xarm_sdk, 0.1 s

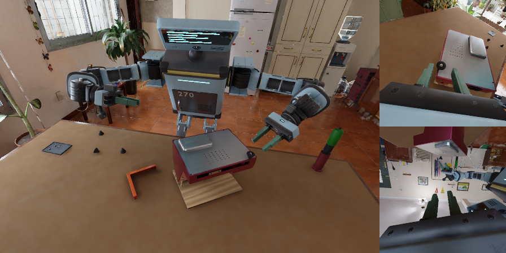R 541 -154 347, -1 99 -11, -96 -4 -29, 23. L 536 313 240, 47 -67 -57, -81 -58 1, 44. Base. Camera 1099 147 649, -82 -14 -55, -19 98 3
right.set_servo_cartesian([540.8, -154.2, 347.0, -111.0, 71.9, -19.3])
right.set_gripper_position(180)
left.set_servo_cartesian([536.0, 313.0, 239.6, 179.0, -55.3, -53.8])
left.set_gripper_position(339)
base.move(0.0, 0.0, 0.0)

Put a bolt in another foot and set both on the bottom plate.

right.set_servo_cartesian([535.6, -163.4, 335.6, -116.9, 62.6, -23.6])
left.set_servo_cartesian([533.5, 306.1, 264.8, 167.2, -55.6, -40.6])
